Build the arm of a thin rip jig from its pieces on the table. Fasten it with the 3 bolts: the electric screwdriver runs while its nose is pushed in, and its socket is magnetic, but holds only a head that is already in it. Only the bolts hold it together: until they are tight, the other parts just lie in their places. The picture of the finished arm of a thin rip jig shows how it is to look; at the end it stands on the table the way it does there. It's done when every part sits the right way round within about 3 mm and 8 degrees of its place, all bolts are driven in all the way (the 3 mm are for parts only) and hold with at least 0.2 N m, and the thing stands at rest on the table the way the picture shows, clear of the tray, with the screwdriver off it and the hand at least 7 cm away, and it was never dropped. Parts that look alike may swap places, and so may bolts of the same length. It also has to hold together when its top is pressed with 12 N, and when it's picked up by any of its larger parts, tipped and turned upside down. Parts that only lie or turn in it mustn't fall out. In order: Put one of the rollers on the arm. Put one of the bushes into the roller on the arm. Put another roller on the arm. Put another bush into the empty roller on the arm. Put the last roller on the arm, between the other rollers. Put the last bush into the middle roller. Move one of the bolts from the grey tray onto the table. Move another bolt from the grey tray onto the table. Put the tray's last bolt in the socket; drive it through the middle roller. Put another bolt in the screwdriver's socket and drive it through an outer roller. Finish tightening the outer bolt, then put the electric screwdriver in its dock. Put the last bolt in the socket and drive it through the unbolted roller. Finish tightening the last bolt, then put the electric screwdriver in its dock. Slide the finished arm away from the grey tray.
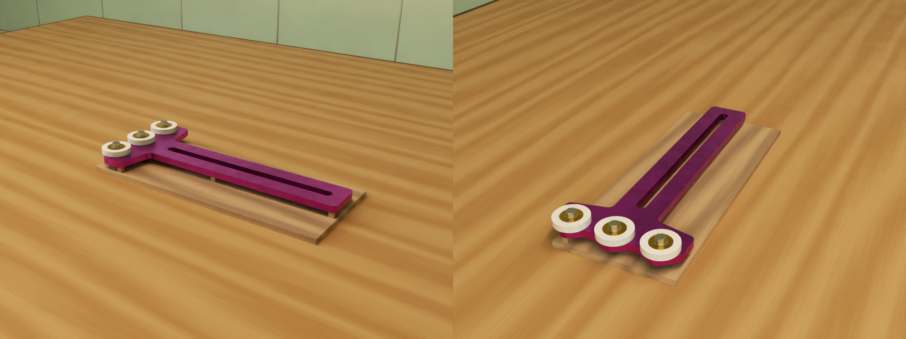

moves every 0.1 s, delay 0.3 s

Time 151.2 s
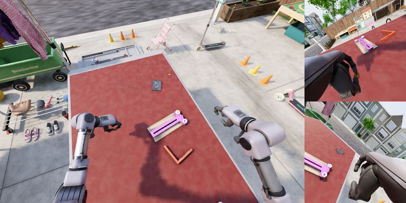C557 R587648321498596527465474590015t515525609i523567610m505544574r489540566l473537560e608635211 L440692321515598490416508446004t516468608i522442610m505456568r488459560l473461554e424645236 E500558

L493505502503500505500
L494504502502500504500
L496503501502500502500
L498501501501500501500
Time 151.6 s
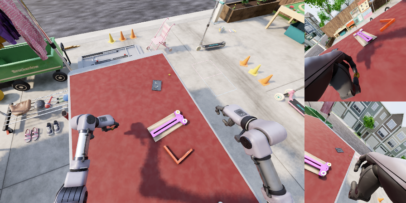C557 R589648321499597526465475590015t515525609i523567610m505544574r489540566l473537560e608635211 L434695322504600498415502448004t516468608i522442610m505456568r488459560l473461554e424646235 E500558

hold
hold
hold
hold
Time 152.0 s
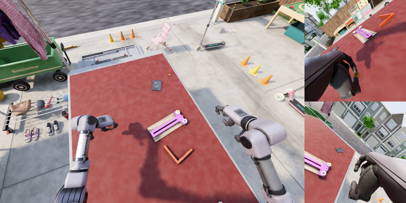C557 R589648321499597526465475590015t515525609i523567610m505544574r489540566l473537560e608635211 L432697323500600500415500448004t516468608i522442610m505456568r488459560l473461554e425646234 E500558

hold
hold
Li500503498
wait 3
Li500502499
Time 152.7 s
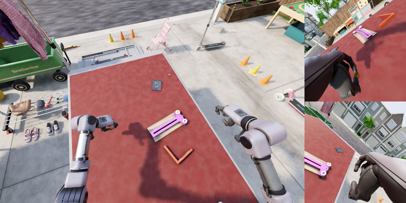C557 R589648321499597526465475590015t515525609i523567610m505544574r489540566l473537560e608635211 L432697323500600500415500448004t515468608i522442610m505456568r488459560l473461554e425646234 E500558

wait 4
B500500497
B502500489
B503501478
B504501467
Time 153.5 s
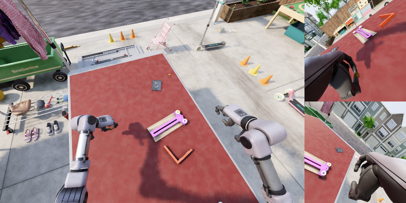C557 R589648321499597526465475590015t515525609i523567610m505544574r489540566l473537560e608635211 L432697323500600500415500448004t515468608i522442610m505456568r488459560l473461554e425646234 E500558

B506501458
B507501450
R500500501 B508502442
B509502435
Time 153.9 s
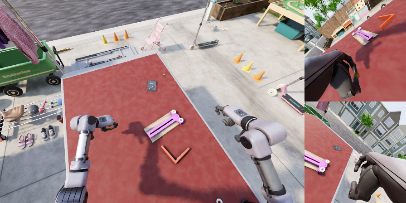C558 R588648321500597526467475591015t515525609i523567610m505544574r489540566l473537560e606635211 L432697326500600500414500449004t515468608i522442610m505456568r488459560l473461554e423646238 E500558

B509502430
R501500500500501499500 B510502426
B511502423
R499500500500500500500 B511502423
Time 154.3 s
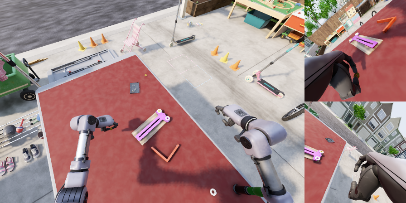C558 R591648320500597526468475591015t515525609i523567610m505544574r489540566l473537560e608635209 L435697326500600500413500450004t515468608i522442610m505456568r488459560l473461554e425646238 E500558

B510502424
B510502424
B510502425
B509502430
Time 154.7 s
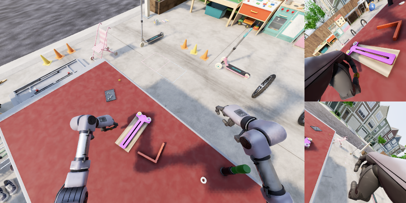C558 R595650314500597526469475592015t515525609i523567610m505544574r489540566l473537560e611637203 L439699321500600500413500450004t515468608i522442610m505456568r488459560l473461554e428648232 E500558

B509501438
B508501445
B507502451
B505502460
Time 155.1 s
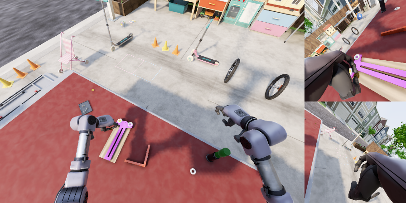C558 R593651318500596526468475591015t515525609i523567610m505544574r489540566l473537560e609638208 L437700325500600500413500450004t515468608i522442610m505456568r488459560l473461554e427649236 E500558

B504501471
B502500482
B501500491
hold
